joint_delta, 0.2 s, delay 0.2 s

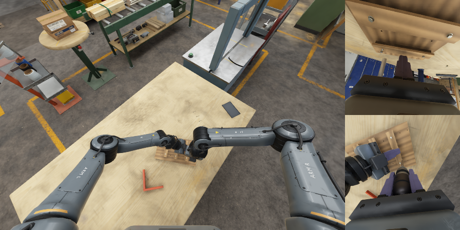R joints 70 30 -108 116 -71 -27 11, 310 -117 177, 0 1 -100, -30 -95 -1, 35. L joints 52 11 -108 69 -25 5 40, 361 -113 56, -12 -64 -76, 98 -18 0, 0. Torso joints 577. Base. Head 0 64. Camera 222 0 929, 44 0 -90, 0 -100 0

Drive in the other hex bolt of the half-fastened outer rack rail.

R490470501487495495520465 L492495497483506506492500 B500500500 E501500
